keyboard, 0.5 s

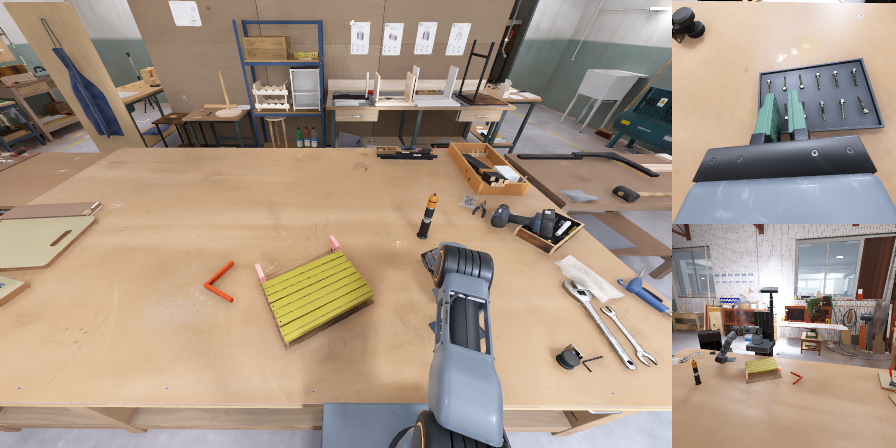R 404 717 404, 34 44 -83, -92 0 -38, 13. Base. Camera 1507, 0 65 76, 100 0 0

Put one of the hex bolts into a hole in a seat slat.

> f4 x13
